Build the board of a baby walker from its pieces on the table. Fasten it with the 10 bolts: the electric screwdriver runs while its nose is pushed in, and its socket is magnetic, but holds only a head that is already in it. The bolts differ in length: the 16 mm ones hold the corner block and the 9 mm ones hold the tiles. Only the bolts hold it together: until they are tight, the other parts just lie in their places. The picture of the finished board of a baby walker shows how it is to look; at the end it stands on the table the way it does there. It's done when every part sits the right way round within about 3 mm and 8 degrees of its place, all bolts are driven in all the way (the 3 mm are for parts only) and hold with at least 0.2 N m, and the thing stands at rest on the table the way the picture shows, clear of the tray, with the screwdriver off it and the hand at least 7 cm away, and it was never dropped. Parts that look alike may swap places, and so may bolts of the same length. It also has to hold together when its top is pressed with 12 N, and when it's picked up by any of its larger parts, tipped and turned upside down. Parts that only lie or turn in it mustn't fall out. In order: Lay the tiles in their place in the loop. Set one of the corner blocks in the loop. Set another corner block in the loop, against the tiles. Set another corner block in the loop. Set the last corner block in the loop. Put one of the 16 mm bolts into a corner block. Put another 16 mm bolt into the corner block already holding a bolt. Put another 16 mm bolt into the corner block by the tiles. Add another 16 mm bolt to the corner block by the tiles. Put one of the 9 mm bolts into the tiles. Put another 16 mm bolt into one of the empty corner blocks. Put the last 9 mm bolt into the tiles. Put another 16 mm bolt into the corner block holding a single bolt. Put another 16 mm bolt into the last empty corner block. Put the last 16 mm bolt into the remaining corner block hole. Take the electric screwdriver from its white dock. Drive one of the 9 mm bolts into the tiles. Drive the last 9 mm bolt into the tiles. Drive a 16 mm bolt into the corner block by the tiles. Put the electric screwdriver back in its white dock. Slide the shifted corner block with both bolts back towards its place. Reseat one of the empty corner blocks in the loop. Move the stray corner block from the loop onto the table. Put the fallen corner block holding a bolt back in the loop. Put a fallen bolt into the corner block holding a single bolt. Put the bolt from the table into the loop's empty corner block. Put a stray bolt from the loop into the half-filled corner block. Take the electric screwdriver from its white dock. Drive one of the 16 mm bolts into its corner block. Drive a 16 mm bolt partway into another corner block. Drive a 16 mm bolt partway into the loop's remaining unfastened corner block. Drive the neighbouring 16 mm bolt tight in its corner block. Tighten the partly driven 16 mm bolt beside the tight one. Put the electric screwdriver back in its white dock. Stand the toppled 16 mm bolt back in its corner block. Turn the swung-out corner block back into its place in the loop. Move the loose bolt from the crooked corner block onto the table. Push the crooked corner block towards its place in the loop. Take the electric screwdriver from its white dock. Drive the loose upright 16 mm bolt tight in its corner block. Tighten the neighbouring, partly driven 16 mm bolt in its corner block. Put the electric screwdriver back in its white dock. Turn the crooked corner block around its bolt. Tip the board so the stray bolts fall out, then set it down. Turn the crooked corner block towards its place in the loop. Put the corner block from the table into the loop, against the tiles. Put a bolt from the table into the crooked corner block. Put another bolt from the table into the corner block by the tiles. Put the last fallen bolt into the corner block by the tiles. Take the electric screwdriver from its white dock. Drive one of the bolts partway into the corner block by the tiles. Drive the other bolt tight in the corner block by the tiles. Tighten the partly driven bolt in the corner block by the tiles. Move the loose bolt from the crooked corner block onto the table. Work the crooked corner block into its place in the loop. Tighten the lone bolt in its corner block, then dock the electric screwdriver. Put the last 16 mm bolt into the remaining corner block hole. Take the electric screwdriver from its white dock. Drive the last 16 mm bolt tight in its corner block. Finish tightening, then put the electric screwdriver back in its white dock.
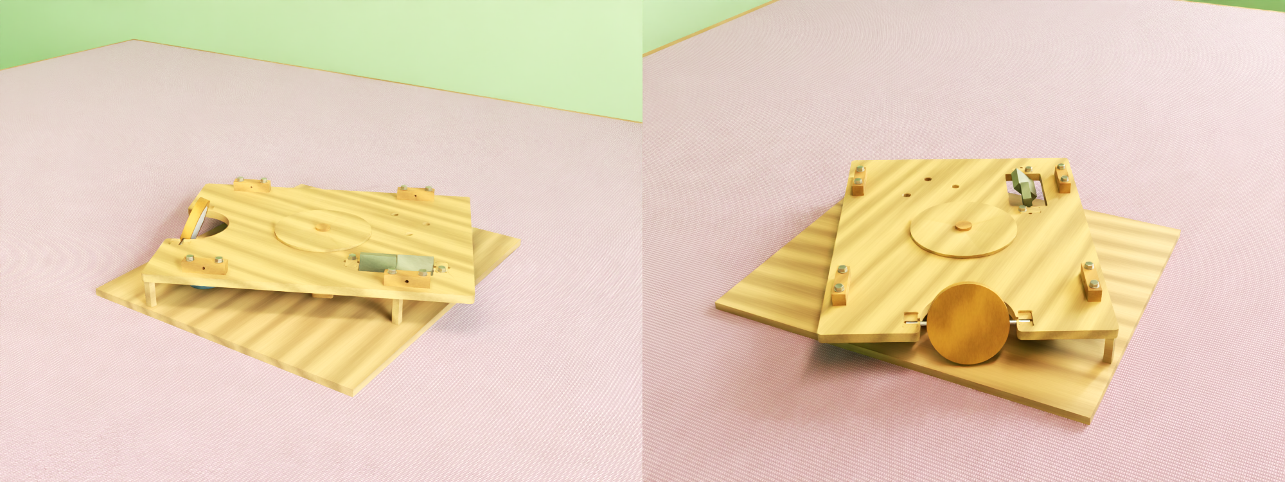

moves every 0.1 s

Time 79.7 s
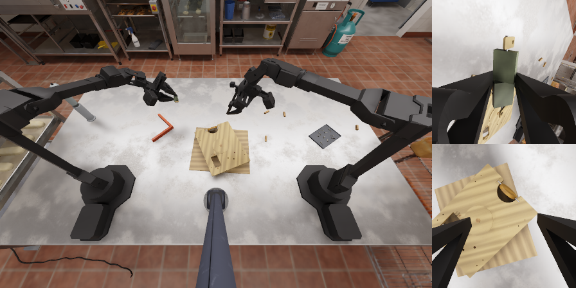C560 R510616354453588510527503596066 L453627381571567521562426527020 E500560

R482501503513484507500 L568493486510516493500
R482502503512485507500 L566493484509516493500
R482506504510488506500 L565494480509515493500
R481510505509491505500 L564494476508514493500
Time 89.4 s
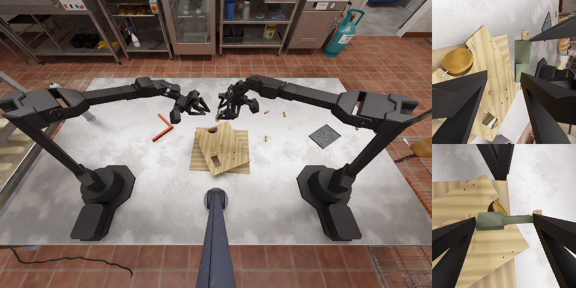C560 R500627357448584516507485599056 L487629359578563498561424476033 E500560

R499495456496487499500 L464498501513511515500
R493512443494483498500 L463498503513511515500
R490522437493481497500 L461497505513510516500
R491524437493481498500 L460497507513509516500
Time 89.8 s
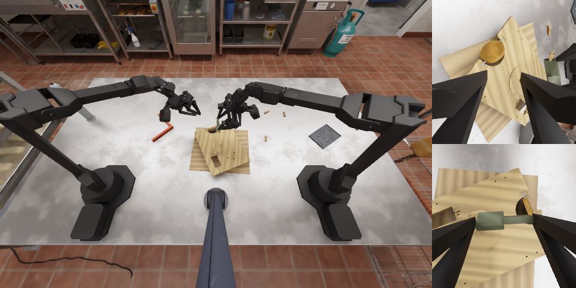C560 R499632342450587503490491599056 L476632359564577497570440460033 E500560

R494524439493482498500 L458496508513509517500
R496526441494483498500 L457496509513508518500
R497529445494485498500 L455495511512507518500
R498531450495486499500 L454493512512506518500
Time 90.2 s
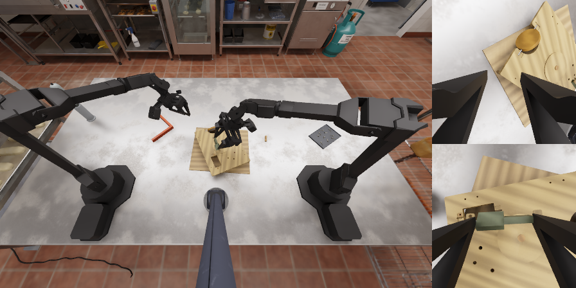C560 R498641323454588487470498595056 L463635361546589501576461447033 E500560

R499529462496490500500 L453492514512505518500
R499525476497494500500 L452490515512504519500
R499519489499497501500 L455488514511504518500
R499514496 L459486513510503516500
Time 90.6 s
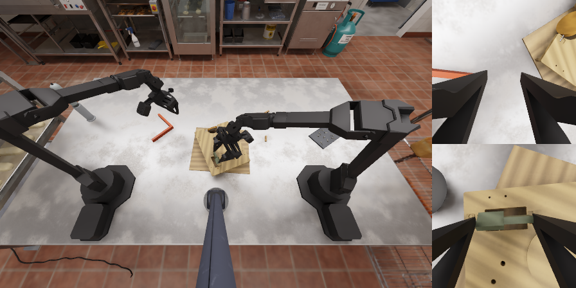C560 R498650313457588479460502592056 L449636366526596508578484440033 E500560

R499508499 L468486511508502512500
L476486509507501508500
L485487506
hold
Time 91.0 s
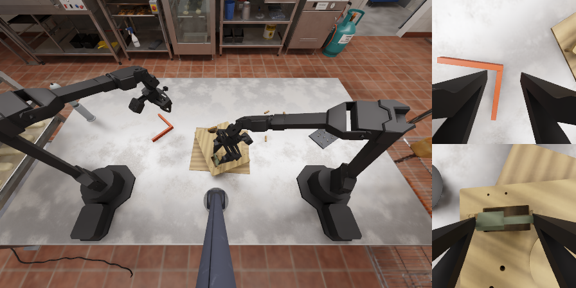C560 R498653313457588479460502592056 L440635368514598513578497438033 E500560

L496488502503500500500
L498489501
hold
hold
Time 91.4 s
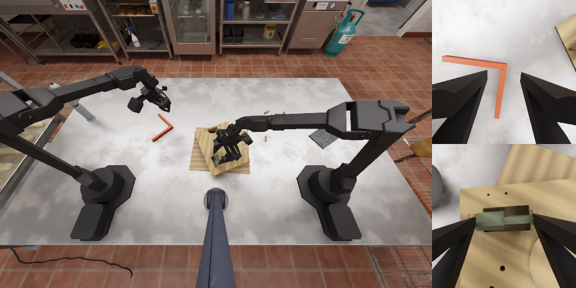C560 R498653313457588479460502592056 L439635369513598514578498437033 E500560

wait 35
R497494500500501502500
R496490501500502503500
R495492501
R495494500499502502500
